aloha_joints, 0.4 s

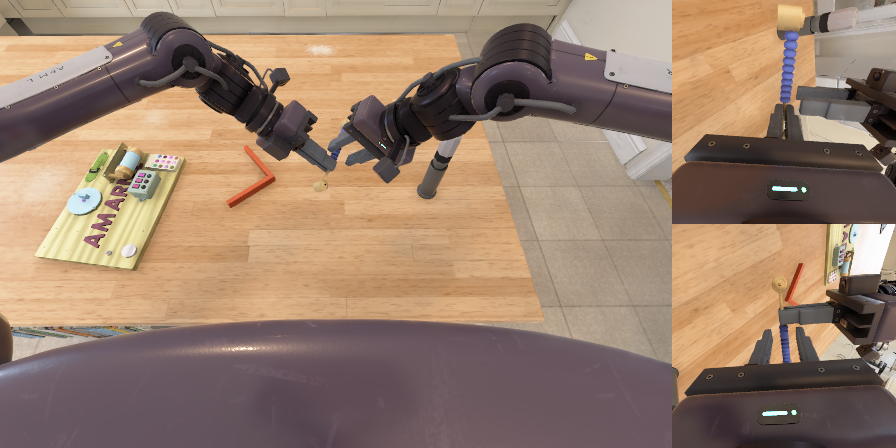R joints 94 50 -97 118 -43 -3 -6, 486 -14 212, 29 60 -75, 18 73 66, 33. L joints 80 43 -84 95 -57 30 -54, 475 15 192, -18 -73 -66, -29 -60 74, 3. Torso joints 699. Base. Head 0 62. Camera 120 0 631, 47 0 -89, 0 -100 0
[1.393, 0.749, -1.472, 1.661, -0.998, 0.524, -0.935, 0.03, 1.637, 0.867, -1.700, 2.062, -0.754, -0.056, -0.101, 0.30, 0.699, 0.000, 0.000, 0.000, -0.001, 1.082]

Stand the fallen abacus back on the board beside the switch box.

[1.393, 0.750, -1.472, 1.662, -0.998, 0.524, -0.935, 0.00, 1.605, 0.818, -1.713, 2.012, -0.727, -0.075, -0.123, 0.30, 0.699, 0.000, 0.000, 0.000, 0.000, 1.080]
